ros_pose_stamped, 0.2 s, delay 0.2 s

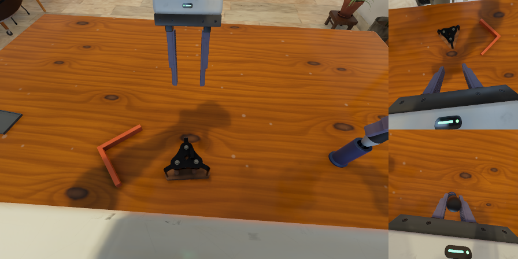R 367 -384 141, 26 -2 -97, -4 -100 0, 33. L 479 40 159, -31 -1 -95, -3 100 1, 56. Base. Head 4 57. Camera 140 4 455, 54 4 -84, 6 -100 0
right_pose: {position: {x: 0.3669, y: -0.3843, z: 0.1412}, orientation: {x: 0.991, y: -0.019, z: 0.130, w: 0.005}}
right_gripper: {position: 0.0326}
left_pose: {position: {x: 0.4791, y: 0.0401, z: 0.1590}, orientation: {x: 0.017, y: -0.987, z: 0.000, w: 0.159}}
left_gripper: {position: 0.0561}
base: {forward: 0.0000, left: 0.0000, turn_left: 0.000}
head: {pan: 0.064, tilt: 0.993}

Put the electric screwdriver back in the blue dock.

right_pose: {position: {x: 0.3653, y: -0.3837, z: 0.1262}, orientation: {x: 0.991, y: -0.019, z: 0.130, w: 0.005}}
right_gripper: {position: 0.0000}
left_pose: {position: {x: 0.4789, y: 0.0401, z: 0.1592}, orientation: {x: 0.017, y: -0.987, z: 0.000, w: 0.159}}
